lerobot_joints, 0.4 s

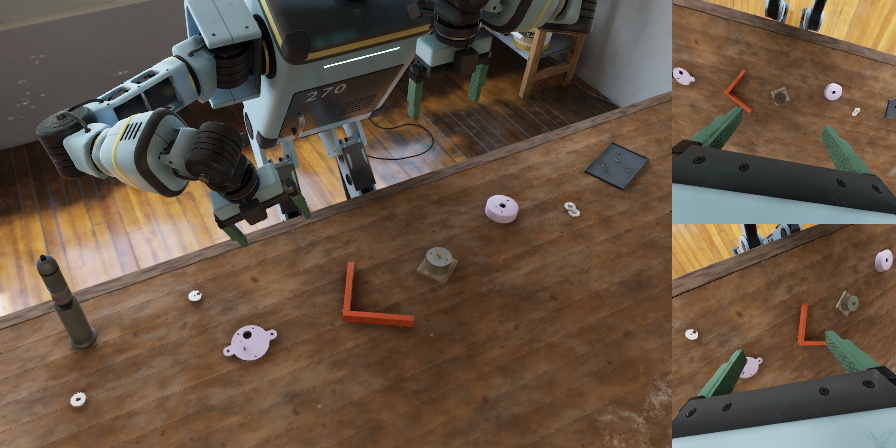R joints 106 72 -60 116 111 -92 57, 428 -302 963, -4 39 -92, 20 90 37, 110. L joints 141 13 -72 91 -68 111 -95, 432 19 1122, 0 0 -100, 0 100 0, 110. Torso joints 354. Base. Camera 1136 -537 1727, -62 31 -72, 44 90 1
{"right_j1.pos": 106.4, "right_j2.pos": 72.3, "right_j3.pos": -60.5, "right_j4.pos": 115.8, "right_j5.pos": 111.2, "right_j6.pos": -91.6, "right_j7.pos": 56.9, "right_grip.pos": 100, "left_j1.pos": 141.3, "left_j2.pos": 13.0, "left_j3.pos": -72.1, "left_j4.pos": 90.9, "left_j5.pos": -68.3, "left_j6.pos": 110.9, "left_j7.pos": -94.8, "left_grip.pos": 100, "t1.pos": 354.3, "forward.pos": 0.0, "left.pos": 0.0, "turn_left.pos": 0.0}

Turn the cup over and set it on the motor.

{"right_j1.pos": 120.6, "right_j2.pos": 63.9, "right_j3.pos": -75.1, "right_j4.pos": 115.5, "right_j5.pos": 109.1, "right_j6.pos": -92.5, "right_j7.pos": 59.5, "right_grip.pos": 100, "left_j1.pos": 141.1, "left_j2.pos": 13.0, "left_j3.pos": -72.2, "left_j4.pos": 91.0, "left_j5.pos": -68.4, "left_j6.pos": 110.8, "left_j7.pos": -94.7, "left_grip.pos": 100, "t1.pos": 353.9, "forward.pos": 0.0, "left.pos": 0.0, "turn_left.pos": 0.0}
